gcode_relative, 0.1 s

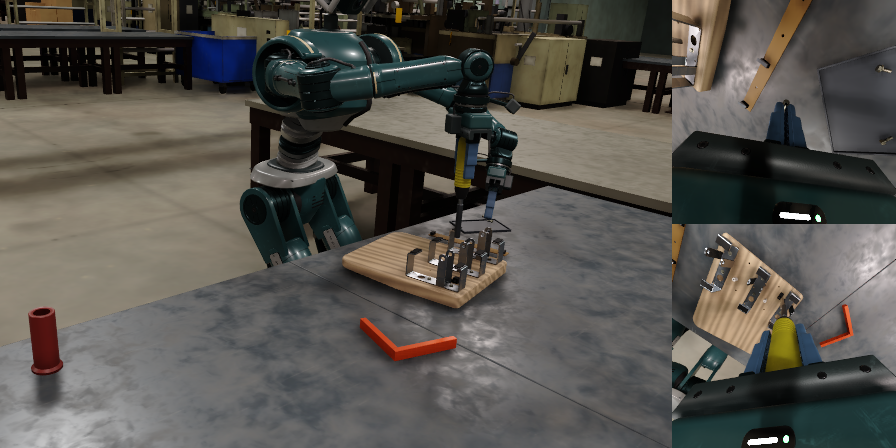R 541 -275 1041, 2 0 -100, 71 -70 2, 33. L 477 138 829, 7 -43 -90, -26 86 -43, 3. Base. Camera 979 -1503 1353, -48 81 -33, 85 53 5

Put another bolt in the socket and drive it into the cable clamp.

T1 G91 G1 X-0.9 Y18.8 Z9.7 A0.0 B0.0 C0.0 S0.1
T2 G91 G1 X3.4 Y-10.9 Z4.4 A-4.6 B3.5 C6.1 S0.0
